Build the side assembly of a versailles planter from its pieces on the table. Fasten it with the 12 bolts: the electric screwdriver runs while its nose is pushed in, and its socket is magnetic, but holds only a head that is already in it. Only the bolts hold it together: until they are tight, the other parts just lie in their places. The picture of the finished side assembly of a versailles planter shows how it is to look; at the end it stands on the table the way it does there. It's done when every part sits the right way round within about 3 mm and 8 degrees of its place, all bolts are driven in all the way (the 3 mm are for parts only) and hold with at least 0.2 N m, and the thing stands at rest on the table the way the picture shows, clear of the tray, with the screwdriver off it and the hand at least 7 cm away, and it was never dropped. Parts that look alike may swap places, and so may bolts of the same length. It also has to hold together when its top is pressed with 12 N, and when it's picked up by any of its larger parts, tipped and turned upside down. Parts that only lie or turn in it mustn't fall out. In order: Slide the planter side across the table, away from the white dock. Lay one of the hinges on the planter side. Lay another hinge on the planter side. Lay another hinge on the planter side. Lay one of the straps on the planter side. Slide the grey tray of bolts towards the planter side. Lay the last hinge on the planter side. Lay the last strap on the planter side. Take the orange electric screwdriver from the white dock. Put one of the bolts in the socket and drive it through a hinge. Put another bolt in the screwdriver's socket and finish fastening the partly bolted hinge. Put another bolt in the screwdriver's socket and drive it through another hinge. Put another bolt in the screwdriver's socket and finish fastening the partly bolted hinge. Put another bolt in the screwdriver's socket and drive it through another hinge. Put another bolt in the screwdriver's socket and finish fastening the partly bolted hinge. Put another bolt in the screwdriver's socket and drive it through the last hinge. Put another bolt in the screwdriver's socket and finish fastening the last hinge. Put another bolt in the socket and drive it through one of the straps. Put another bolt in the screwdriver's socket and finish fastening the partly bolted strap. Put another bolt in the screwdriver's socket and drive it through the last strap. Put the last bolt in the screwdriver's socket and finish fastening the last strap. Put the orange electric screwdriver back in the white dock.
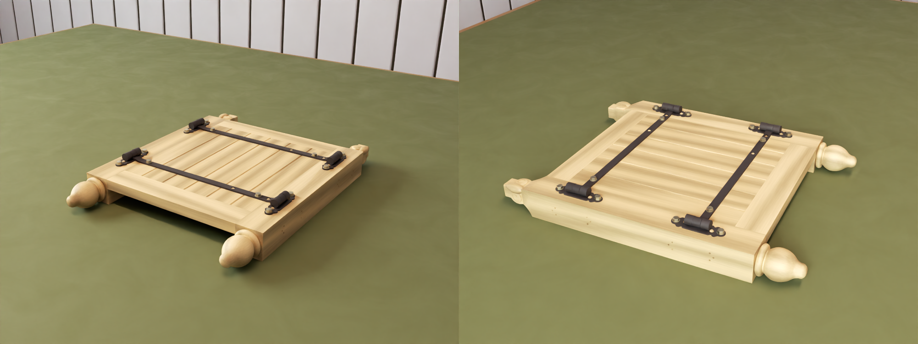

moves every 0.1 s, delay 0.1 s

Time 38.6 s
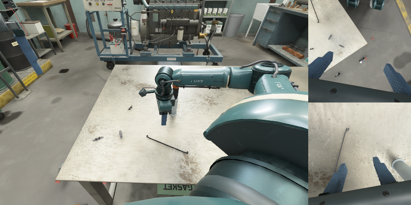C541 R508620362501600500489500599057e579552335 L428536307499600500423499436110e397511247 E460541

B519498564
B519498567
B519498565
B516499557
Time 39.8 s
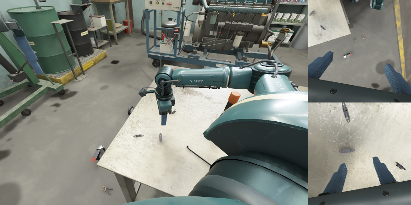C541 R508620361501600500489500599057e578552336 L428536307499600500423499436110e397511245 E460541

hold
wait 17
R502501503501497499500
R504503509502492498500
R508506518503484497500
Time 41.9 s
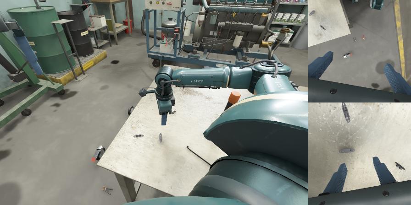C541 R509620362502600501487499599057e578552336 L428536307499600500423499436110e397511245 E460541

R512508527504476495500
R516511535505469493500
R520513540505464490500
R519516539504467490500
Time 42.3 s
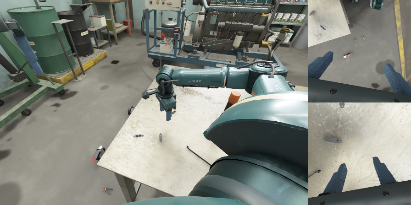C541 R513623373507599508456496590057e576553337 L428536307499600500423499436110e397511245 E460541

R515519533503476493500
R511520524502486496500
R507518515501494498500
R504512507501498499500
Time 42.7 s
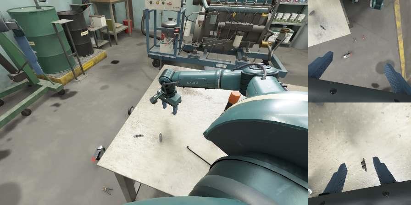C541 R519631387514598516426499567057e573556338 L428536307499600500423499436110e397511245 E460541

R501506502
R500501500
hold
hold
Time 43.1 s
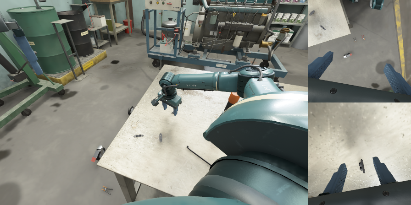C541 R520634389514598517425499566057e572557338 L428536307499600500423499436110e397511245 E460541

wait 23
R500500501500500500503
R501502505498500502500
R501504510496501504493
R503507515493501506500
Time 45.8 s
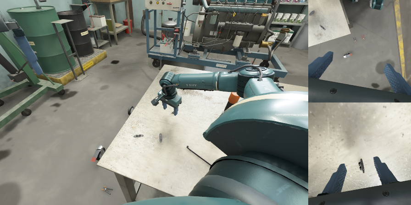C541 R521634389513598516425499566060e572557338 L428536307499600500423499436110e397511246 E460541

R504508518492501508497
R505508518492502507500
R503509515493502506500
R501510510496501504500
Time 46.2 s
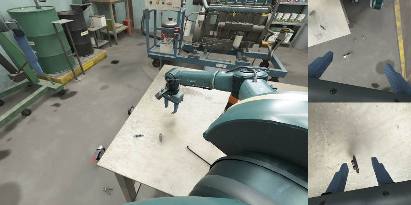C541 R522638396504600505427499568051e568559339 L428536307499600500423499436110e396511245 E460541

R501510505
R500507501
R500503500
R498501502
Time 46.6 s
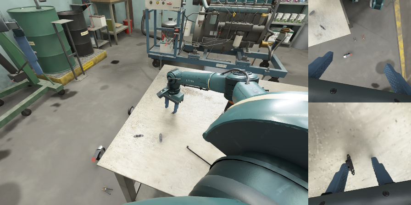C541 R523641399500600501427499569051e564562340 L428536307499600500423499436110e397511245 E460541

R495501504
R493501506
R492500507
R493497506
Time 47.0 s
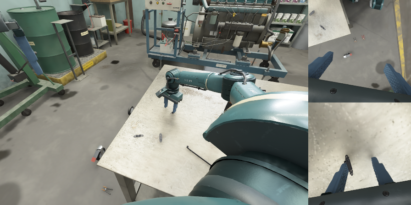C541 R521641400500600501427500569051e562562341 L428536307499600500423499436110e396511246 E460541

R494495505501500500489
R499495497504500497500
R504496486509500492487
R507498481511500491500
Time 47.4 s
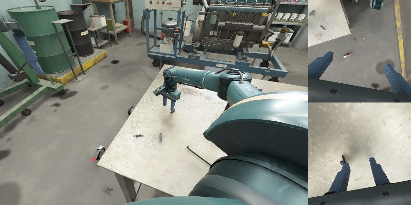C541 R519639401502600503427500569040e561562341 L428536307499600500423499436110e397511245 E460541

R506500483509500492500
R504501490505500495500
R501501496502500498500
hold
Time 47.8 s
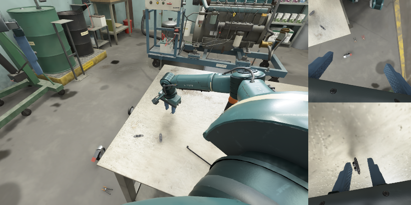C541 R521639395514598516427499568034e568559339 L428536307499600500423499436110e397511245 E460541

hold
hold
R500499500
hold
hold
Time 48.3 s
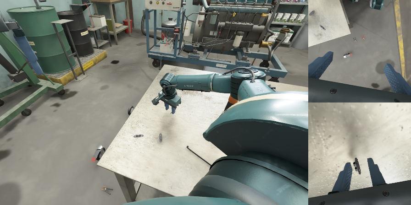C541 R521639395514598516427499569034e568559339 L428536307499600500423499436110e397511245 E460541

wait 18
R500500501499500501507
R501500505496500504500
R501500509492501507512
R501501511490501509500
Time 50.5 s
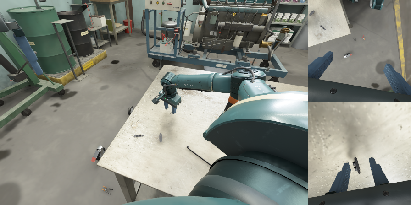C541 R522639396512598514427499569041e568559339 L428536307499600500423499436110e397511245 E460541

R500502511490501509500
R501506506494500505500
R500509502
R500507500500500500500
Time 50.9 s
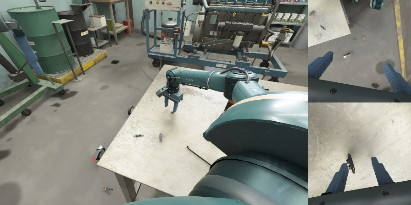C541 R522640399501600501428500570050e564561340 L428536307499600500423499436110e397511245 E460541

R499502501
R496502503
R494501506
R492501507
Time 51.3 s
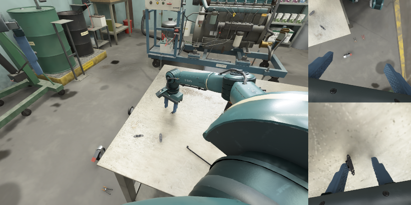C541 R521641400501600501428500569051e562562341 L428536307499600500423499436110e396511246 E460541

R492499507
R493497506
R496495502502500499489
R501495492506500495500
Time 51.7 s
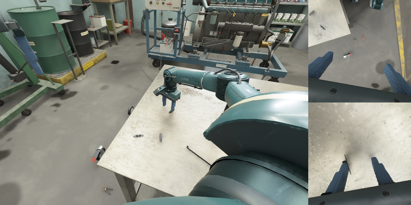C541 R519640403501600501428500569051e558562342 L428536307499600500423499436110e396511245 E460541

R506496483510500491486
R506499481510500491500
R505501485508500493500
R503501492504500496500
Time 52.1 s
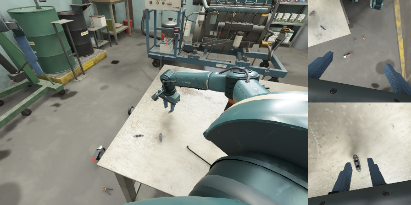C541 R520639397511599512428500569034e565560340 L428536307499600500423499436110e396511246 E460541

hold
R500500500500500500500
hold
hold
hold
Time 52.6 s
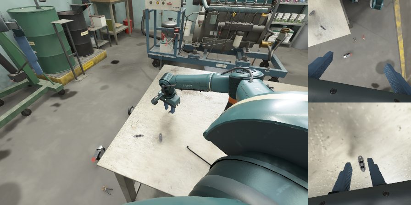C541 R521639395515598516428499569034e567559340 L428536307499600500423499436110e397511245 E460541

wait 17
R500500500500500500496
R501501502498500502500
R503503505495501505496
R505505507492501508496
R505505507490501509496
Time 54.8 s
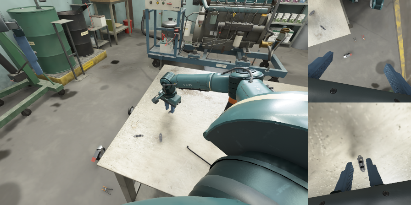C541 R521640396511599512428499570029e567560340 L428536307499600500423499436110e397511245 E460541

R504506506492501508496
R502507504496501505496
R501506501498500502497
hold
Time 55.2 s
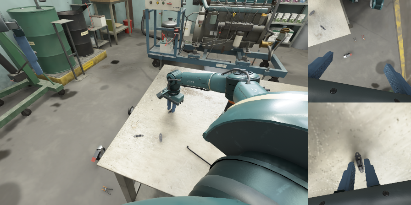C541 R523642399500600502429499571021e565562340 L428536307499600500423499436110e397511245 E460541

hold
R500500500501500500496
hold
R500500500500500500496
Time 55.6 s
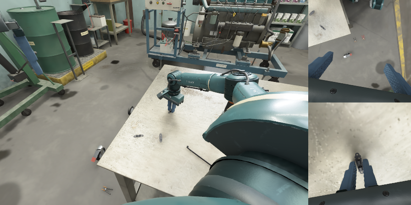C541 R523643399500600501429499570015e565562340 L428536307499600500423499436110e397511245 E460541

hold
R500500500500500500497
hold
hold
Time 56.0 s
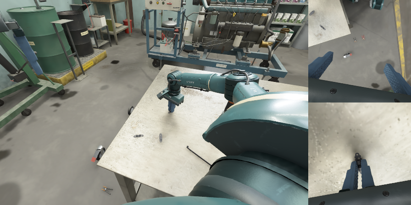C541 R523643399500600501429499570009e565562340 L428536307499600500423499436110e397511245 E460541

hold
R500500500500500500497
R500500500500500500506
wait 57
R500498500
R500491500
R500482499
R499471497
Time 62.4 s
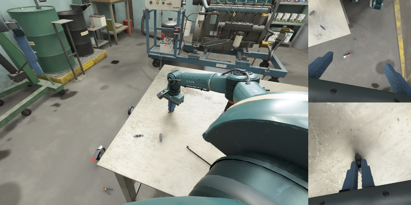C541 R523642398500600501429499570009e565561340 L428536307499600500423499436110e397511245 E460541

R499463496
R499457495
R498455494e511481499
R498454493
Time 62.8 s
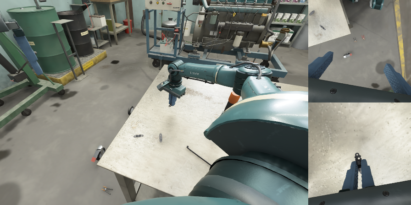C541 R523627397500600502429499570009e571555339 L428536307499600500423499436110e397511245 E460541

R498453493
R498454492
R498454492
R498454492
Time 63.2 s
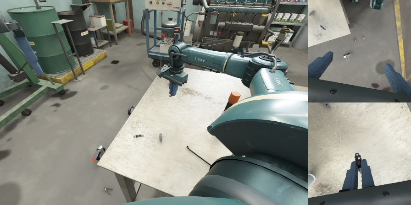C541 R522609394500600502429499570009e575548338 L428536307499600500423499436110e396511245 E460541

R498454492
R497457492
R497462493
R498472496
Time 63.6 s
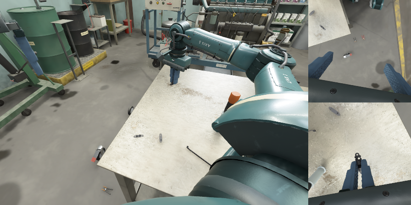C541 R521587390500600502429499570009e576544338 L428536307499600500423499436110e396511245 E460541

R499482498
R500492499
hold
hold
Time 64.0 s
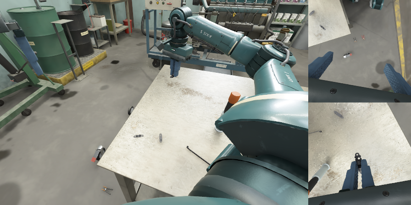C541 R520579389500600501429499570009e575542339 L428536307499600500423499436110e396511245 E460541

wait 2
B499499497
B496497486
B492493470
B487490454
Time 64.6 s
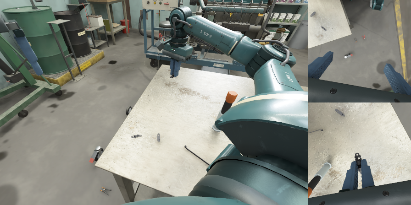C541 R521579389500600501429499570009e574542340 L428536307499600500423500436110e396511244 E460541

R502500500 B484487442
B481485434
B480484430
B481485432
